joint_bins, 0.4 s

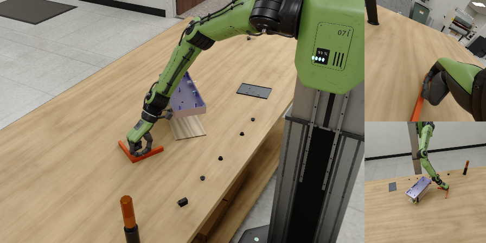R joints -45 54 64 13 82, 175 -578 15, 8 13 -99, 88 -48 1, 0, tips 18 39 106, 19 51 108, 7 44 66, -10 42 59. Torso joints 815. Base. Camera 1000 143 937, -68 -44 -58, -52 85 -4

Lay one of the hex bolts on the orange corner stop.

129 128 126 127 128 0 128 128 128 128 127 127 128 128 128 128 128 128 128 128 128 128
